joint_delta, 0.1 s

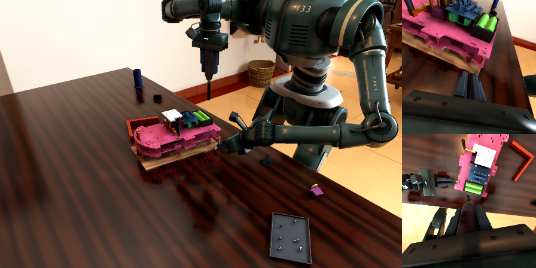R joints 90 35 -77 118 -84 102 63, 369 -102 277, 0 0 -100, 34 -94 0, 31. L joints 31 37 -62 99 -94 41 -54, 397 5 36, 7 -81 -58, -100 -8 0, 9. Torso joints 402. Base. Camera 1031 685 634, -53 -67 -51, -78 62 0

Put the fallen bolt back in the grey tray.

R501500501500501500500469 L500489496490494497500501 B500500500
